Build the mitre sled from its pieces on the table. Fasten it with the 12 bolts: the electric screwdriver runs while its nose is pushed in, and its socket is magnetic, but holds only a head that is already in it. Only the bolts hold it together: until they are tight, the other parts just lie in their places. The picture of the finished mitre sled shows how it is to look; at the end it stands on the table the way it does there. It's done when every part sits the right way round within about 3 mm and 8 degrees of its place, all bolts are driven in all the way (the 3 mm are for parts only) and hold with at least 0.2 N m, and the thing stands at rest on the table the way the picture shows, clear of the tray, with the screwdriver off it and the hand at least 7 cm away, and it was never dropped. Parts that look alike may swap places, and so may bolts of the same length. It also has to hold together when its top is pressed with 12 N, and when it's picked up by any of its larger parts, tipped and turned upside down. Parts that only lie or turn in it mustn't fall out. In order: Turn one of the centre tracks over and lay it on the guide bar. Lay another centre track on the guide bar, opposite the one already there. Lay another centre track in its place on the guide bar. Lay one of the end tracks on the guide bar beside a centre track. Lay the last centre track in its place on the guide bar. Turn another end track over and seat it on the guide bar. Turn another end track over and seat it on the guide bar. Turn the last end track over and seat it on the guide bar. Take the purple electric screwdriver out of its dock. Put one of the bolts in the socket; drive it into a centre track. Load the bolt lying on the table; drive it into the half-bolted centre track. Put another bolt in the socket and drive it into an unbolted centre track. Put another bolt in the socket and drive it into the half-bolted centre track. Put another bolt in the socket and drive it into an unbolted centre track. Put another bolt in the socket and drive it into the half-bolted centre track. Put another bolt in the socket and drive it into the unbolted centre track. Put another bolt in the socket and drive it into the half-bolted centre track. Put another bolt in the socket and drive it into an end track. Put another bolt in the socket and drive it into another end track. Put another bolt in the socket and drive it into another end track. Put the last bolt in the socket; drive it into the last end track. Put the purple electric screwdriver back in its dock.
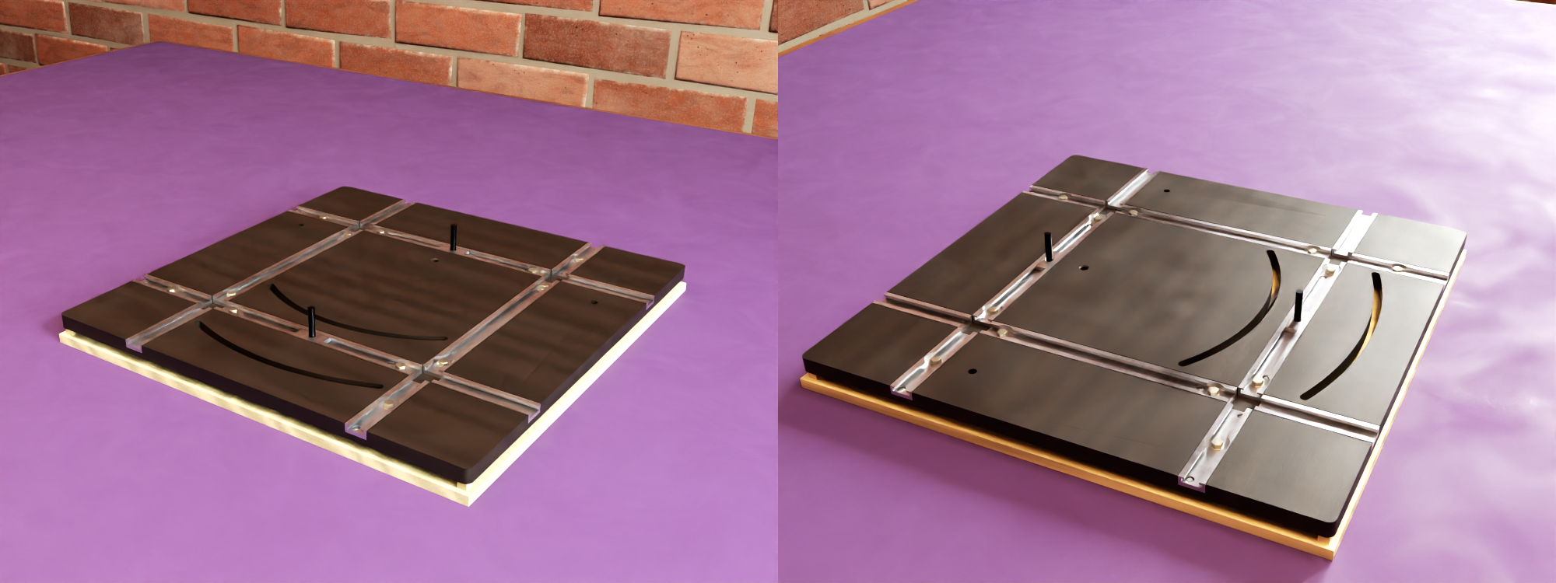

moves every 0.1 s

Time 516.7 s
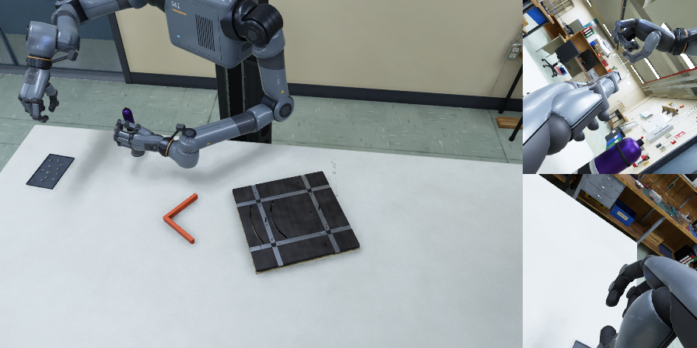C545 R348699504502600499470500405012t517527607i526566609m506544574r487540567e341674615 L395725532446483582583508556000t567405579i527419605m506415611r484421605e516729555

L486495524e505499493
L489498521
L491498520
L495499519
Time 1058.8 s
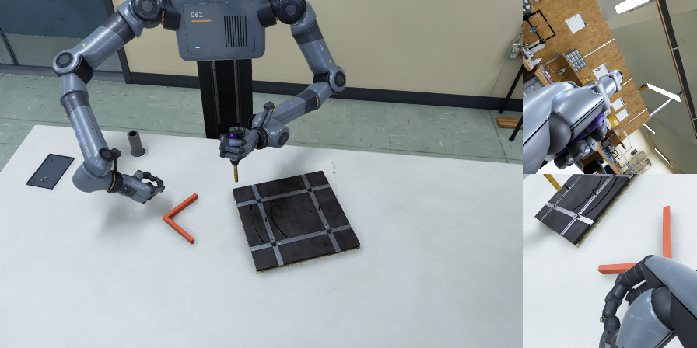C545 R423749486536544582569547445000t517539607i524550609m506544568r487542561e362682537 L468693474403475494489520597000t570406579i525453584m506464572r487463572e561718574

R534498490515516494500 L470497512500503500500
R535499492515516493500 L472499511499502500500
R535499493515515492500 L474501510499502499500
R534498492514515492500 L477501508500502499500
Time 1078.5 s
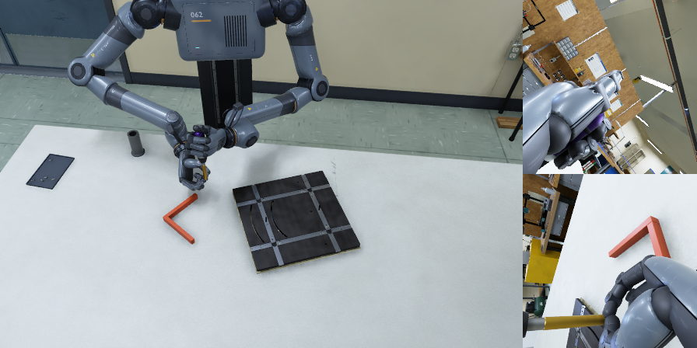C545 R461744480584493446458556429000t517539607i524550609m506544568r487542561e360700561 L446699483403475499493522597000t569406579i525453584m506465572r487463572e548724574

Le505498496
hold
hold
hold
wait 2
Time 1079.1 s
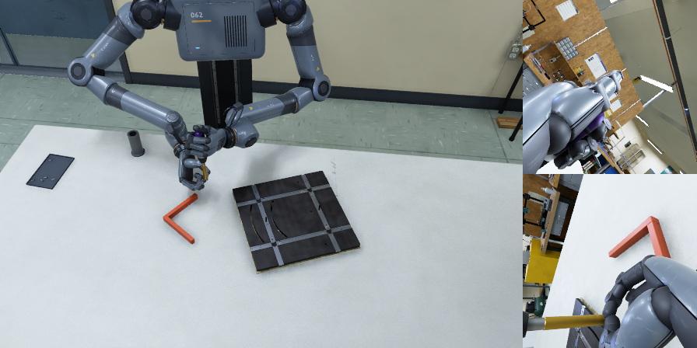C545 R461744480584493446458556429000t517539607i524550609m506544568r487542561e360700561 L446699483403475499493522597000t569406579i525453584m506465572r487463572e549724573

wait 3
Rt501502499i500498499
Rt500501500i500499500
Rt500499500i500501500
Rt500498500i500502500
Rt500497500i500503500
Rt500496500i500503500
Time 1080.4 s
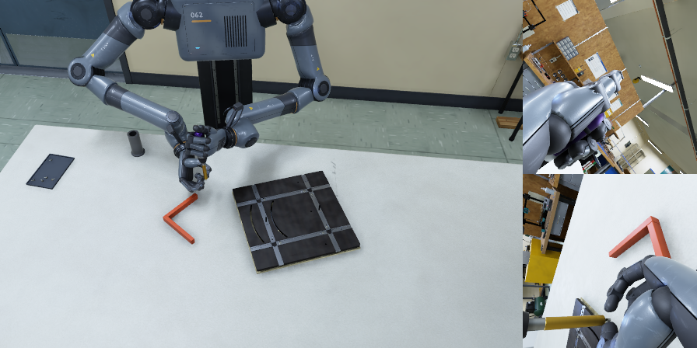C545 R461744480584493446458556429005t518530607i525559609m506544571r487541564e360700561 L446699483403475499493522597000t569406579i525453584m506465572r487463572e549724573

Rt500502501
Rt500504500r500500501 L500497500
Rm500500501 L500494500
L501492501
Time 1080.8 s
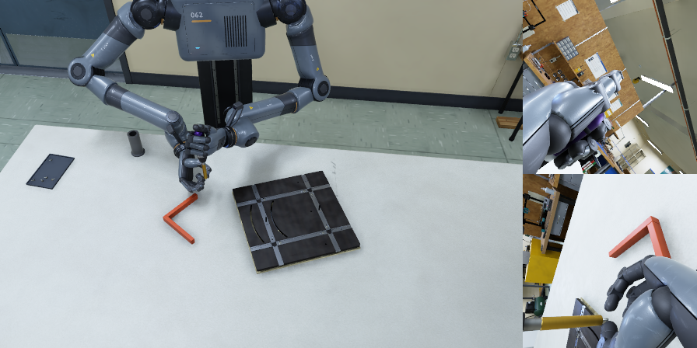C545 R461744480584493446458556429003t518532607i525560609m506544574r487540566e360700561 L446698483403475499493522597000t569406579i525453584m506465572r487463572e549724573

L501492501
L500493500
L499495500
hold
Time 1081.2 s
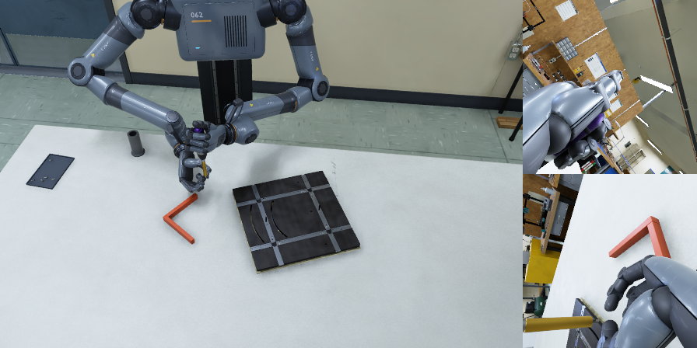C545 R461744480584493446458556429002t518533607i525560609m506544575r487540566e360700561 L446695483403475499493522597000t569406579i525453584m506465572r487463572e548724574

hold
hold
hold
hold
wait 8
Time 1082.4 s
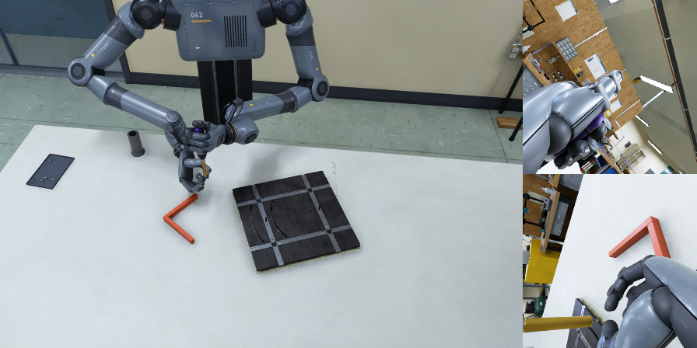C545 R461744480584493446458556429002t518533607i525560609m506544575r487540566e360700561 L446695483403475499493522597000t569406579i525453584m506465572r487463572e548724574

hold
hold
hold
hold
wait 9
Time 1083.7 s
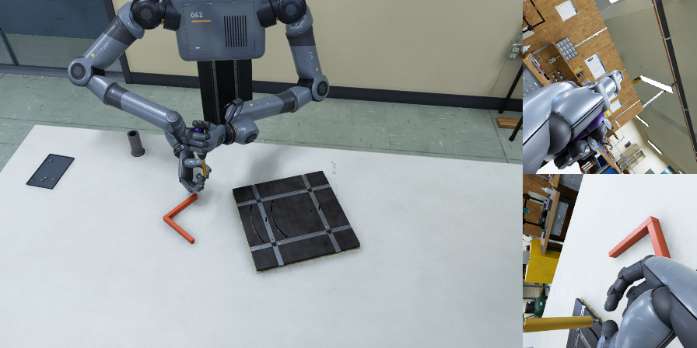C545 R461744480584493446458556429002t518533607i525560609m506544575r487540566e360700561 L446695483403475499493522597000t569406579i525453584m506465572r487463572e548724574

hold
hold
hold
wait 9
L502499500
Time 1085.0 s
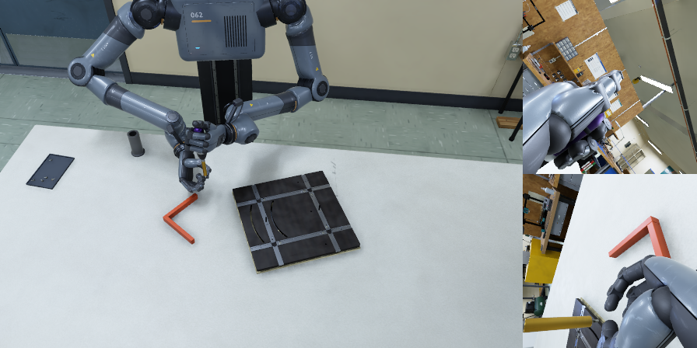C545 R461744480584493446458556429002t518533607i525560609m506544575r487540566e360700561 L446695483403475499493522597000t569406579i525453584m506465572r487463572e548724574

L503499499
R498501502 L504499499500499500500
R494501504 L505500499
R487501506501499501500 L507500498500499500500
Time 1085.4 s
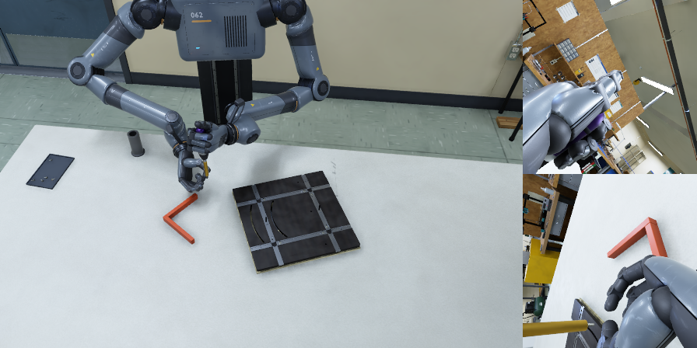C545 R460745481584493446458557429002t518533607i525560609m506544575r487540566e359700562 L447695482403475498492522597000t569406579i525453584m506465572r487463572e549724574

R480502508501498503500 L509500497500498499500
R470503511502497505500 L510501496500497499500
R462503514504496507500 L511501497
R456503515505495510500 L512501497500497500500
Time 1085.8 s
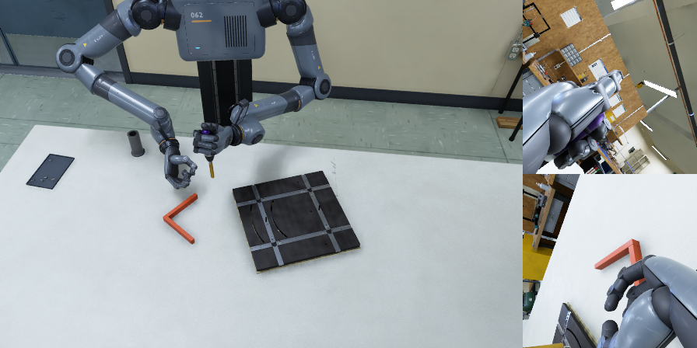C545 R447746486586502449457556429002t518533607i525560609m506544575r487541566e351688566 L452695480403475495489522597000t569406579i525453584m506465572r487463572e551724576

R453503515505493512500 L514501496500497500500
R453501515505493513500 L516503496500497500500
R452500515505493513500 L518504496500496499500
R451500514505493514500 L519504495500496500500
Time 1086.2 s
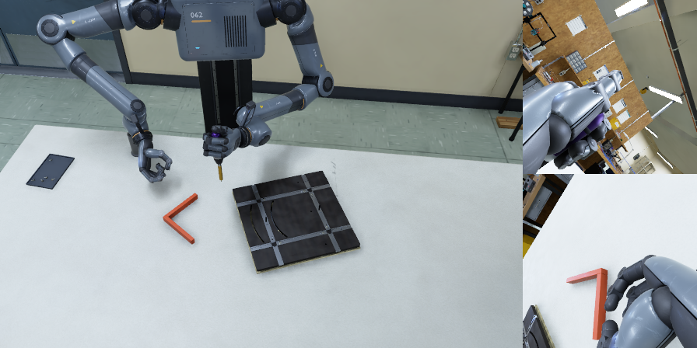C545 R426748493588522459454554429002t518533607i525560609m506544575r487541566e343665569 L459697478404475490484521596000t569406579i525453584m506465572r487463572e553723578

R450501514505493514500 L519503495500496500500
R451501514504492514500 L518505495500496499500
R453501514503492514500 L518505495500496499500
R453501514503493514500 L518505494500496500500
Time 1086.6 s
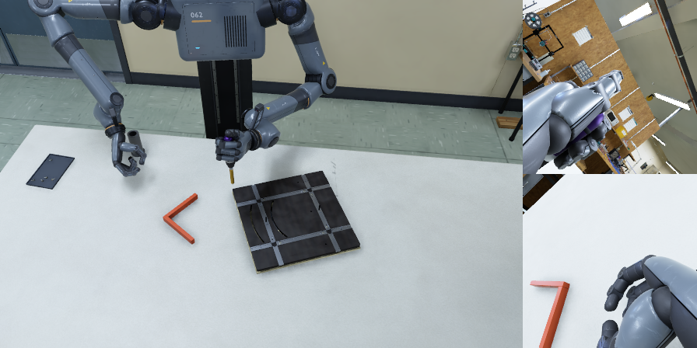C545 R404749500585543471451548427002t518533607i525560609m506544575r487541566e343645573 L467699476405475484478521595000t569406579i525453584m506465572r487463572e556722581

R452502514503493514500 L518506495500496500500
R452502514502491514500 L518507495500496500500
R452502514502490515500 L518508494500496500500
R452503514501489515500 L517508495500496499500
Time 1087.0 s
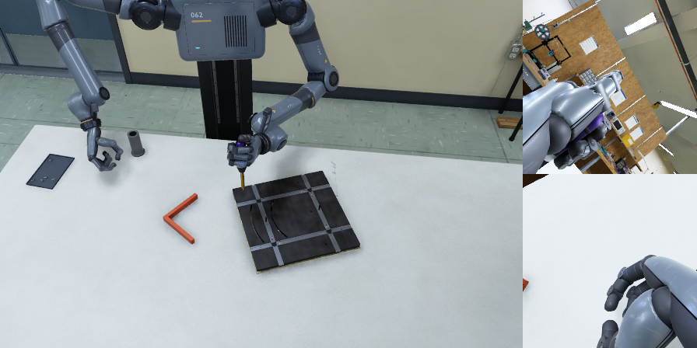C545 R383750507577562484451540423002t518533607i525560609m506544575r487541566e346633575 L475702473406474478473521594000t569406579i525453584m506465572r487463572e558722583

R451504514500488515500 L517507495500496499500
R453503514499487514500 L514507496500497500500
R453502515498486514500 L512508496500497500500
R453502515498486514500 L511510496500497500500
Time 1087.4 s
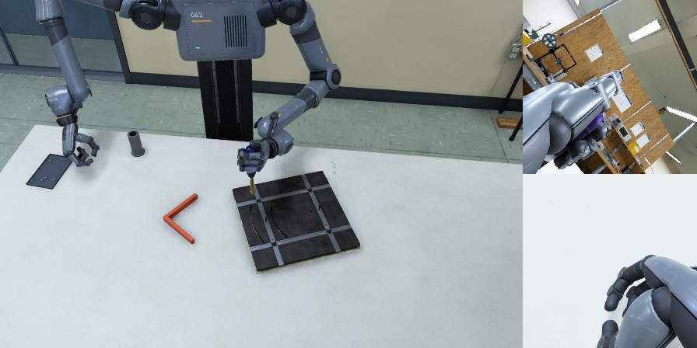C545 R361752514563578497459529413002t518533607i525560609m506544575r487541566e348629575 L482706471407474474468521592000t569406579i525453584m506465572r487463572e559721584

R452503514497486514500 L511510497500498500500
R454504514496486514500 L509510498500498499500
R454504516495487514500 L507508498
R454504516495487513500 L505508499500499500500e498501501
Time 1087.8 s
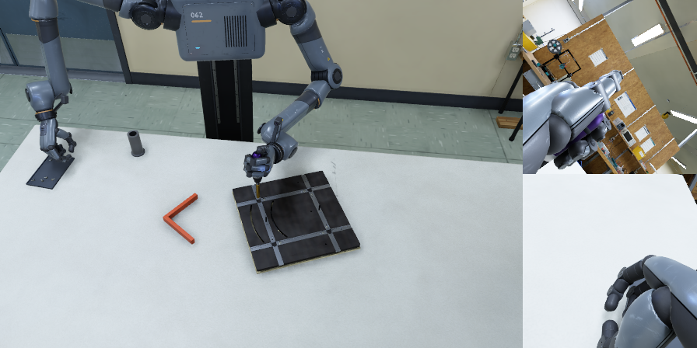C545 R340754521544590504473517405002t518533607i525560609m506544575r487541566e347629576 L486711469408474471465522591000t569406579i525453584m506465572r487463572e561720584

R456505515494487512500 L504507499500499500500
R461508514494489511500 L503507499
R468511511495491509500 L502506499
R479512508497494506500 L501505499
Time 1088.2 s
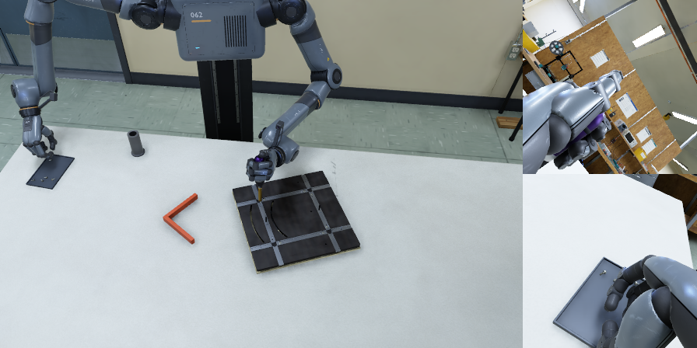C545 R322758526528596503489506401002t518533607i525560609m506544575r487541566e345635577 L488714469408474470464521591000t569406579i525453584m506465572r487463572e560720584

R487511505498497504500 L500504499
R494509502499498502500 L500503500
R499507501 L500502501
R501504500
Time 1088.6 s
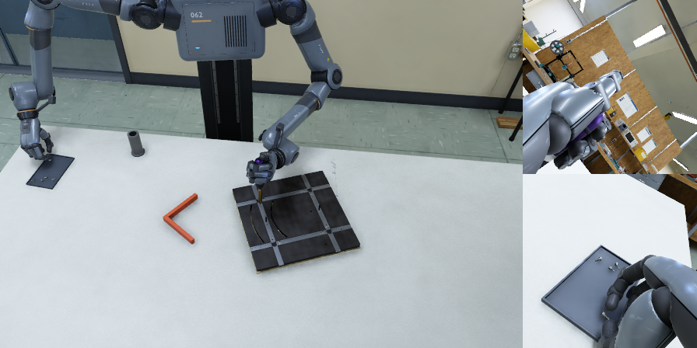C545 R318762528525597502492504400002t518533607i525560609m506544575r487541566e344640578 L488716468408474470464521591000t569406579i525453584m506465572r487463572e561720583

hold
hold
hold
hold
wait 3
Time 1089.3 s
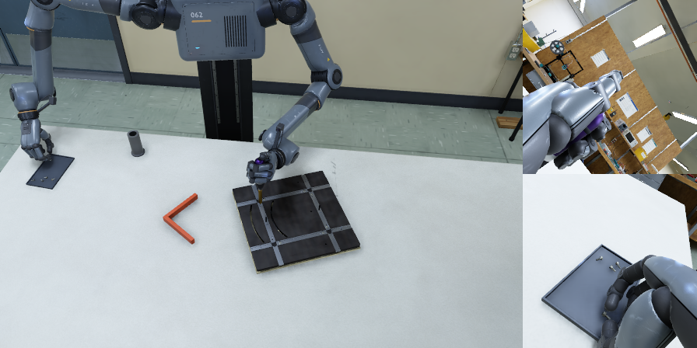C545 R319763528525597502492504400002t518533607i525560609m506544575r487541566e344640578 L488716469408474470464521591000t569406579i525453584m506465572r487463572e561720583

hold
hold
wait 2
L500500499500499499500
hold
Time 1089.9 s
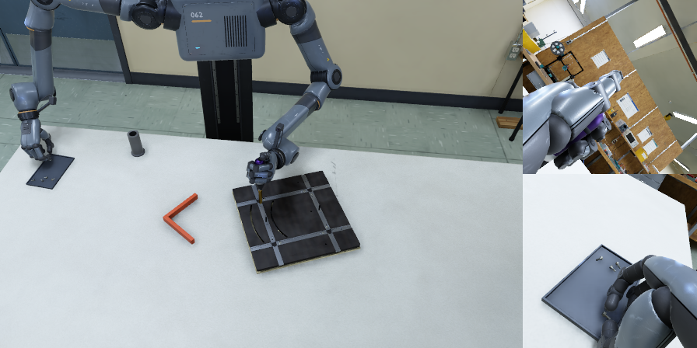C545 R319763528525597502492504400002t518533607i525560609m506544575r487541566e344640578 L488716468408474469464522591000t569406579i525453584m506465572r487463572e560720583

L500501500
hold
L500502500
L500503500
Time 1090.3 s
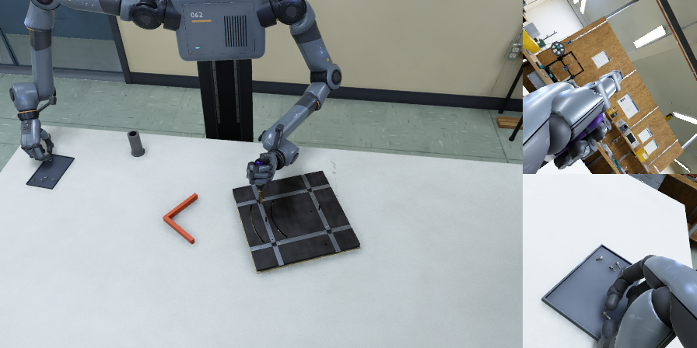C545 R319763528525597502492504400002t518533607i525560609m506544575r487541566e344640578 L488717468408474469464522591000t569406579i525453584m506465572r487463572e560720583

L500504500
L500505500
L500505500
L500499500
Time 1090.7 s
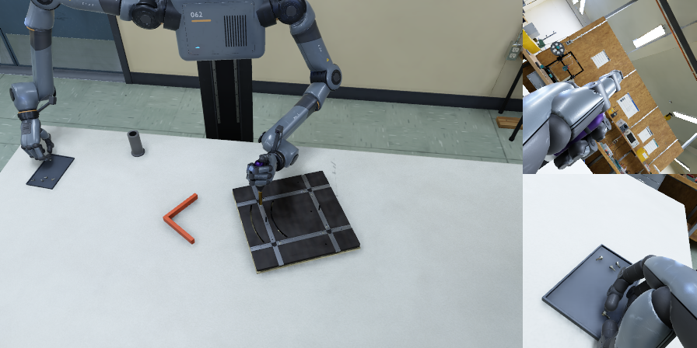C545 R319763528525597502492504400002t518533607i525560609m506544575r487541566e344640578 L487718468408475469464522591000t569406579i525453584m506465572r487463572e560720583

hold
hold
hold
hold
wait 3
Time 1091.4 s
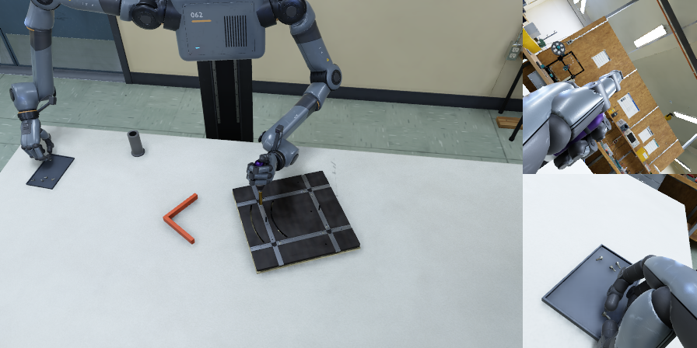C545 R319763528525597502492504400002t518533607i525560609m506544575r487541566e344640578 L488717468408475469464522591000t569406579i525453584m506465572r487463572e560720583

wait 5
L499500500
L498500500
hold
hold
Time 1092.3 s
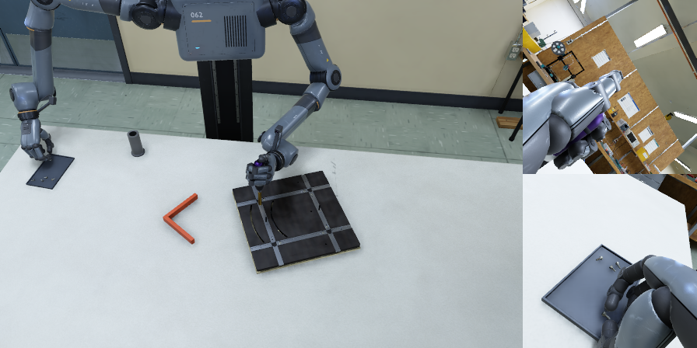C545 R319763528525597502492504400002t518533607i525560609m506544575r487541566e344640578 L487718468408475469464522591000t569406579i525453584m506465572r487463572e560721583

L500499499
L501499499
L502500500
L502500501
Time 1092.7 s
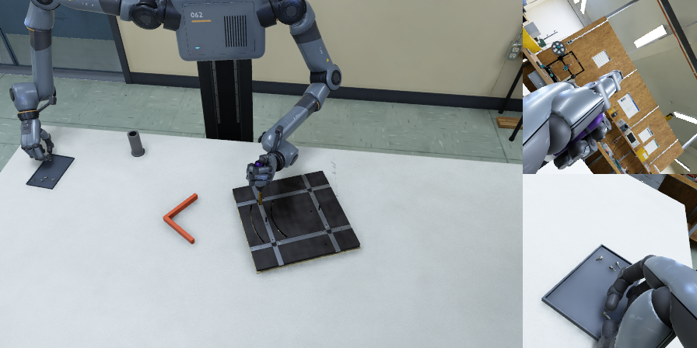C545 R319763528525597502492504400002t518533607i525560609m506544575r487541566e344640578 L488718468408475469464521591000t569406579i525453584m506465572r487463572e560721583

L501501502
L499500502
L498500501
L498500500
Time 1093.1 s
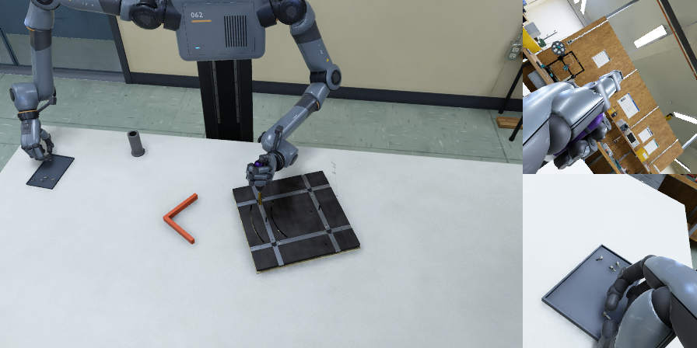C545 R319763528525597502492504400002t518533607i525560609m506544575r487541566e344640578 L487718468408475469464521591000t569406579i525453584m506465572r487463572e560721583

L499500498
L501500498
L502500500
L502501501
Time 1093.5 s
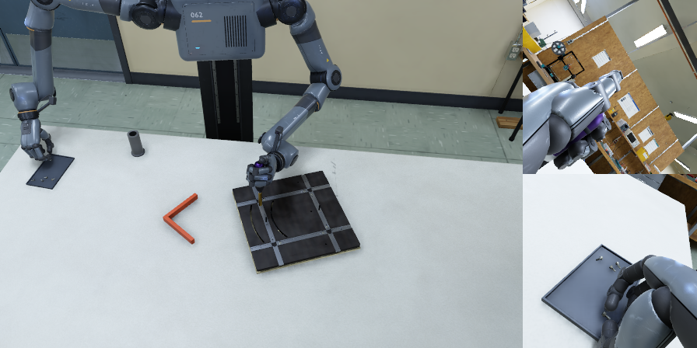C545 R319763528525597502492504400002t518533607i525560609m506544575r487541566e344640578 L487718468408475469464521591000t569406579i525453584m506465572r487463572e560721582

L501501502
L499500502
L498501501
L499501499
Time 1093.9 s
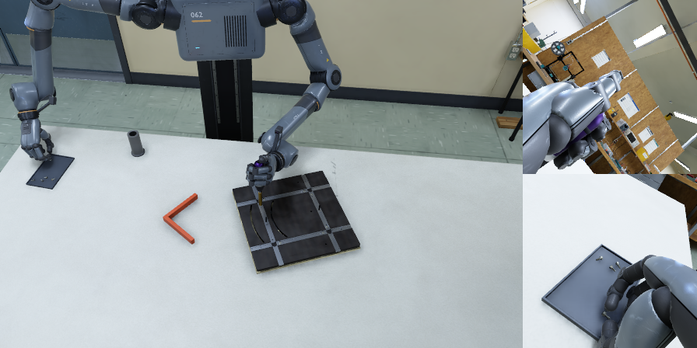C545 R319763528525597502492504400002t518533607i525560609m506544575r487541566e344640578 L487719468408475469464522591000t569406579i525453584m506465572r487463571e560721583

L500500499
L501500499
hold
L501500500
hold
L500499500
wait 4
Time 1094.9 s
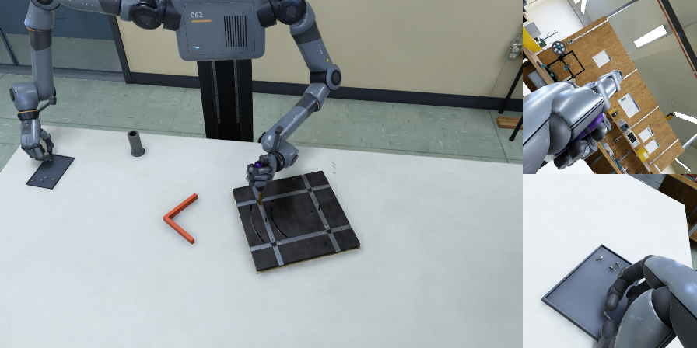C545 R319763528525597502492504400002t518533607i525560609m506544575r487541566e344640578 L487718468408475469464521591000t569406579i525453584m506465572r487463572e560721583

hold
L500501501
L500503501
L500506501
L501507501
hold
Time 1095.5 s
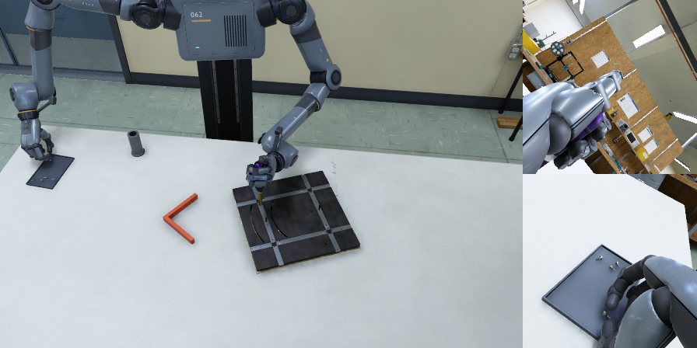C545 R319763528525597502492504400002t518533607i525560609m506544575r487541566e344640578 L487719468408475469464523590000t569406579i525453584m506465572r487463572e560720582

L501505500
L501506500
hold
L501506500
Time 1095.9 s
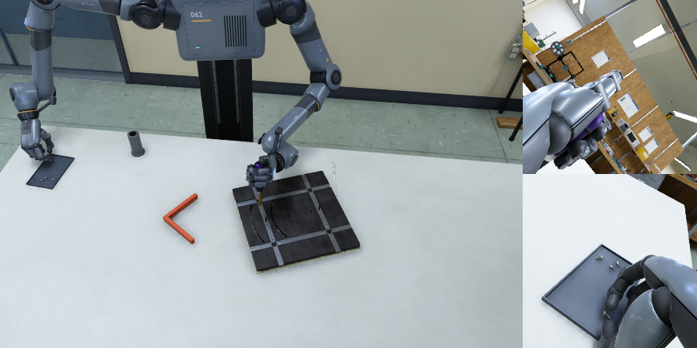C545 R319763528525597502492504400002t518533607i525560609m506544575r487541566e344640578 L487720468408475469464522590000t569406579i525453584m506465572r487463572e560720582

L501506500
hold
L501506500502500501500
L501507500
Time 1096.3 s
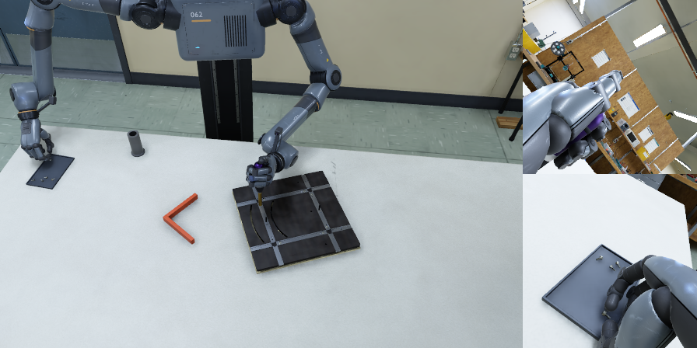C545 R319763528525597502492504400002t518533607i525560609m506544575r487541566e344640578 L487720468408475469464522591000t569406579i525453584m506465572r487463572e560721582

L501507500503500500500
L501506499504500500500
hold
L501507500503500500500
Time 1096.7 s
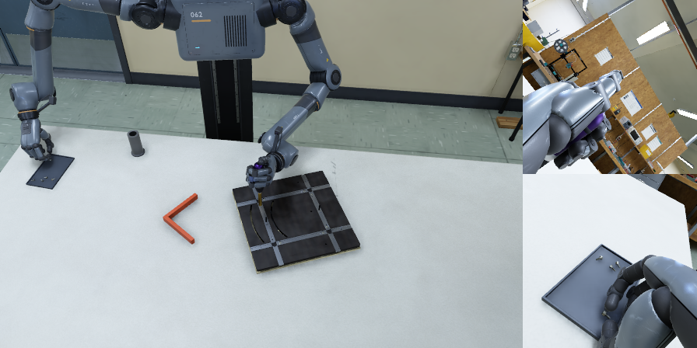C545 R319763528525597502492504400002t518533607i525560609m506544575r487541566e344640578 L487720468408477469464520591000t569406579i525453584m506465572r487463572e560721583

hold
hold
hold
hold
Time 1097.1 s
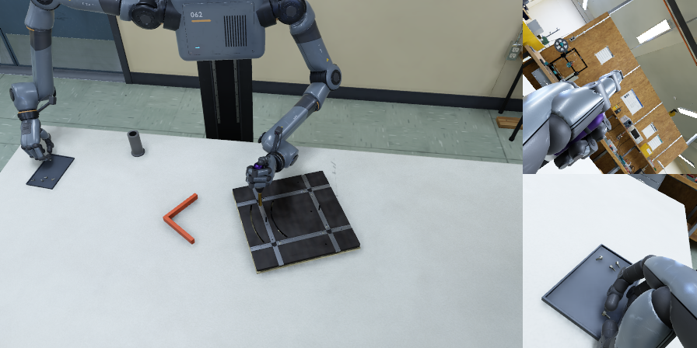C545 R318763528525597502492504400002t518533607i525560609m506544575r487541566e344640578 L487720468408477469464520591000t570406579i525453584m506464572r487463572e560721583

hold
hold
L502506501
hold
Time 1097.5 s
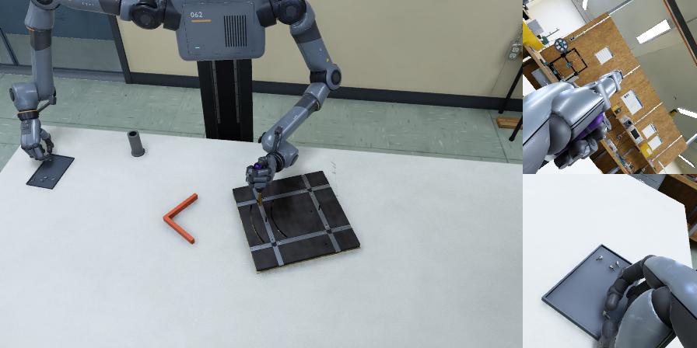C545 R319763528525597502492504400002t518533607i525560609m506544575r487541566e344640578 L487720468408477469464520591000t570406579i525453584m506464572r487463572e560720583

L502507501
hold
hold
hold
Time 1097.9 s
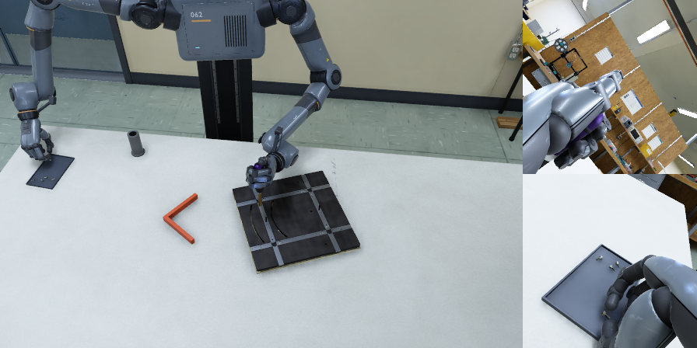C545 R318763528525597502492504400002t518533607i525560609m506544575r487541566e344640578 L487721468408477469464520591000t570406579i525453584m506464572r487463572e560720583

L501507500
hold
hold
L502507501
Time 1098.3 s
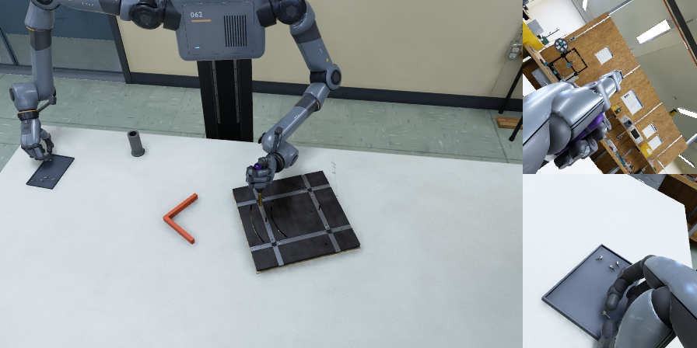C545 R318763528525597502492504400002t518533607i525560609m506544575r487541566e344640578 L487721468408477469464520591000t570406579i525453584m506464572r487463572e560721583

hold
hold
hold
L502507500
